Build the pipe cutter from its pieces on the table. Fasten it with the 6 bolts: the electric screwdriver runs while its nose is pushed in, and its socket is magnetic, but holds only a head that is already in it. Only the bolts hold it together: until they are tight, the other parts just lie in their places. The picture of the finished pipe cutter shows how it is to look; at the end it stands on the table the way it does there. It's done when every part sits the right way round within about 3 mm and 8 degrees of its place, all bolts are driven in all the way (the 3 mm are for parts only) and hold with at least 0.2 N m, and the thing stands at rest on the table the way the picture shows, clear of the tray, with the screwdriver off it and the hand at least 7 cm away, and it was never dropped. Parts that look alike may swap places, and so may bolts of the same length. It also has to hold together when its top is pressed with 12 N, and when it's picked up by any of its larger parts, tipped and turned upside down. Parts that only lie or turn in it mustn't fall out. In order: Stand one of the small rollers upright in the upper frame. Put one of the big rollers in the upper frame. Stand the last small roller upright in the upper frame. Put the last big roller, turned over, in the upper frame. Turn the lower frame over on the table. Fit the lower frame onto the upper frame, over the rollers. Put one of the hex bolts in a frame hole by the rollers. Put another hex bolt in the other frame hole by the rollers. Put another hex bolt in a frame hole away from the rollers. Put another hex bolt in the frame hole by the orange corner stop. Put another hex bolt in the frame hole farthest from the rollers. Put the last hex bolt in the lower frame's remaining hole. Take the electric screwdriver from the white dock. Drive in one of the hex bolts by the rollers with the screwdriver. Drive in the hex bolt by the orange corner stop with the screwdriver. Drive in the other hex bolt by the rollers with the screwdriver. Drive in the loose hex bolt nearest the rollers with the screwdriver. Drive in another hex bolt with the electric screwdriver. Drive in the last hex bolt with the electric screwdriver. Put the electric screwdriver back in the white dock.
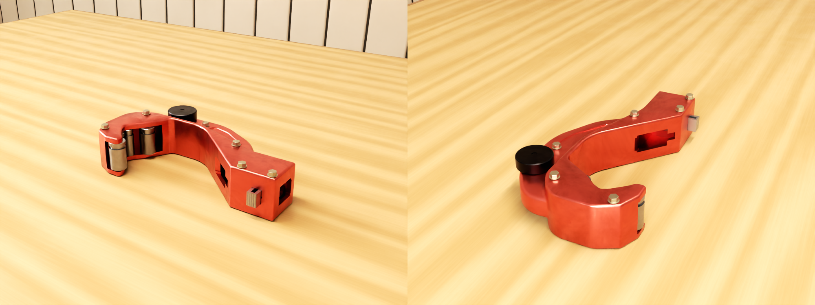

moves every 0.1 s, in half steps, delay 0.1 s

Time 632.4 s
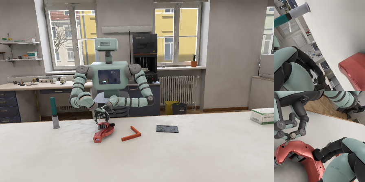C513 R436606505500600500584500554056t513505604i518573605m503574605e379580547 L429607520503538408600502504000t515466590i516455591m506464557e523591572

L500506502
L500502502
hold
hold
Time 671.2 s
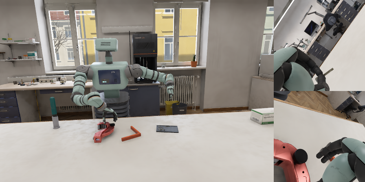C513 R450606504500600499584500554056t513505604i518573605m503574605e385573542 L557576519509588453514545588000t515466590i516454591m506463557e568555631

L496532519489522475500
L496528517490520479500
L496520515492514485500
L497512510495508491500
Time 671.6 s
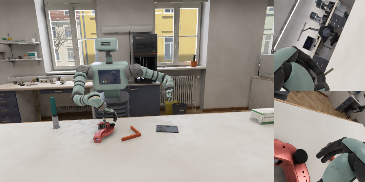C513 R450606504500600499584500554056t513505604i518573605m503574605e385573542 L557583522516582445535548581000t515466590i516454591m506463557e567556637

hold
hold
hold
hold
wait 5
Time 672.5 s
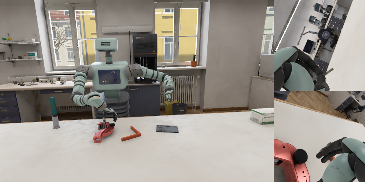C513 R450606504500600499584500554056t513505604i518573605m503574605e385573542 L557584523516581443538548579000t515466590i516454591m506463557e567555638

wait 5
L496496502500502498500
L478500504500506498500
L454506505500512500500
L430508506500518500500
L414510506500522500500
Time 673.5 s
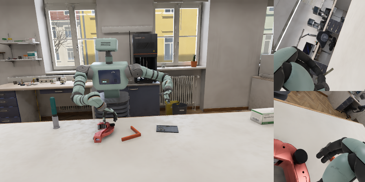C513 R450606504500600499584500554056t513505604i518573605m503574605e385573542 L552585523514580442542548577000t515466590i516454591m506463557e567555638

L406512507500524500500
L402510507500526500500
L400508509500526502500
L401510511500526502500
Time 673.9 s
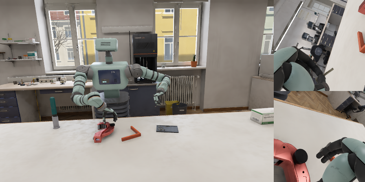C513 R450606504500600499584500554056t513505604i518573605m503574605e385573542 L532588524505580441555548569000t515466590i516454591m506463557e566559635

L403512515500528500500
L404512519500528500500
L403512515500526500500e490530463
L405512511500526500500
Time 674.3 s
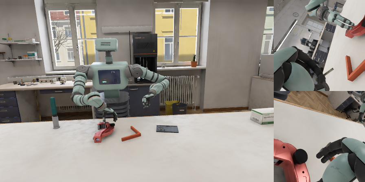C513 R450606504500600499584500554056t513505604i518573605m503574605e385573542 L511592527493580441567548557000t515466590i516454591m506463557e566563629

L415514510497524494500
L429516510494518487500
L439516509492516483500
L440516507492516481500
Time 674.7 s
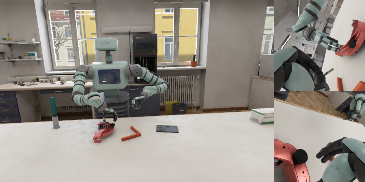C513 R450606504500600499584500554056t513505604i518573605m503574605e385572543 L493595528488579441578545544000t515466590i516454591m506463557e561573621

L442514504492516481500
L444512502492514481500e470540465
L448512502490514483500
L454512499488512483500
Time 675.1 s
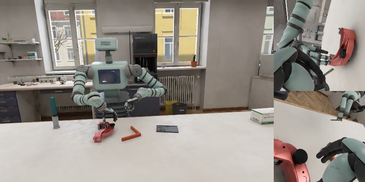C513 R450606504500600499584500554056t513505604i518573605m503574605e385573543 L481599529492577436588535532000t515466590i516454591m506463557e555582614

L457510497486512483500
L457508495484512484500
L457506495484510484500
L459504495484510484500
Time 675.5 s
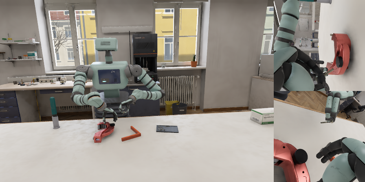C513 R450606504500600499584500554056t513505604i518573605m503574605e385573543 L471602527496570429594526520000t515466590i516454591m506463557e549588609

L459504495484510482500
L457502493484510484500
L457500491482508484500t499498499
L454498489480504486500
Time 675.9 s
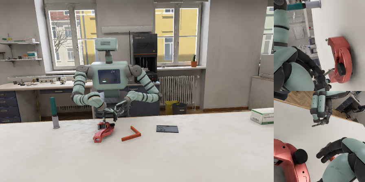C513 R450606504500600499584500554056t513505604i518573605m503574605e385573543 L462603525499561421598516511000t515465590i516454591m506463557e542593604

L454496489480502486500
L456498489480502486500
L458496487478502486500
L460494484478502486500
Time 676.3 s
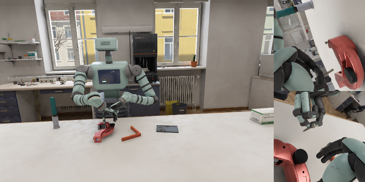C513 R450606504500600499584500554056t513505604i518573605m503574605e385573543 L453603522503549413600506507000t515465590i516454591m506463557e532599601

L462498486481502488500
L467508490485502490500
L479514494489502493500
L492516499t501499499
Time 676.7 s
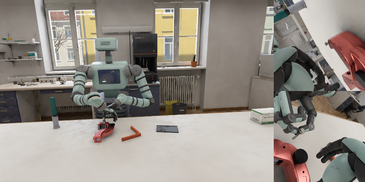C513 R450606504500600499584500554056t513505604i518573605m503574605e385573543 L445603518506535407600497505000t515465590i516454591m506463557e524602598

L500510502
L500502502
hold
hold
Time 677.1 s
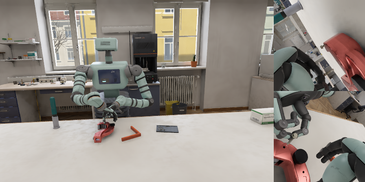C513 R450606504500600499584500554056t513505604i518573605m503574605e385573543 L444606518505533406600496504000t515465590i516454591m506463557e523602599

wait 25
L498498502
L496502502
L496508502
L498510500
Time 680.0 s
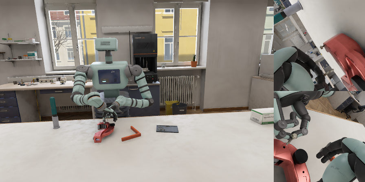C513 R450606504500600499584500554056t513505604i518573605m503574605e385573543 L444606518505533406600497504000t515465590i516454591m506463557e523602599

L500508500
L500506502
L500504502
hold
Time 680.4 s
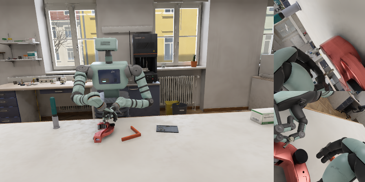C513 R450606504500600499584500554056t513505604i518573605m503574605e385573543 L444609518505533406600496505000t515465590i516454591m506463557e523603600

hold
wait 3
Lt500499500
hold
hold
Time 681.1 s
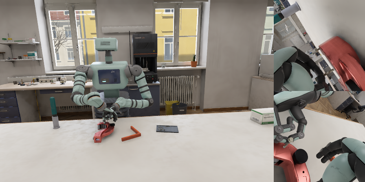C513 R450606504500600499584500554056t513505604i518573605m503574605e385573543 L444609518505533406600496504000t515465590i516454591m506463557e523603600

hold
hold
hold
hold
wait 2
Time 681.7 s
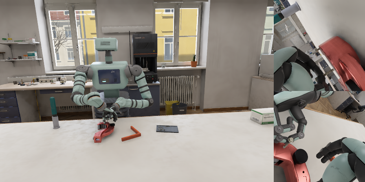C513 R450606504500600499584500554056t513505604i518573605m503574605e385573543 L444609518505533406600496504000t515465590i516454591m506463557e523603600

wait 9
L498498502
L500500502
hold
L502500504
hold
L500500502
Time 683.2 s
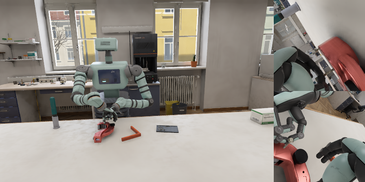C513 R450606504500600499584500554056t513505604i518573605m503574605e385573543 L444610518505533406600497504000t515465590i516454591m506463557e523603601

hold
L500500502
hold
L500498502
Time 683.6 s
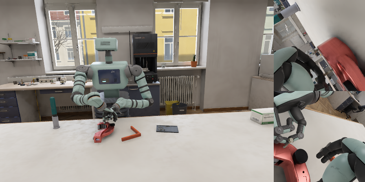C513 R450606504500600499584500554056t513505604i518573605m503574605e385573543 L444610518505533406600496505000t515465590i516454591m506463557e523603601

L500498502
hold
hold
hold
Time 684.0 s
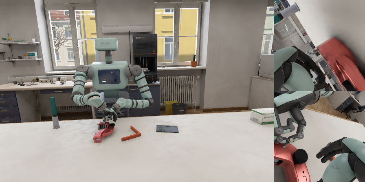C513 R450606504500600499584500554056t513505604i518573605m503574605e385573543 L444610518505533406600496505000t515465590i516454591m506463557e524603601

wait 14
L500500502
hold
L500500502
hold
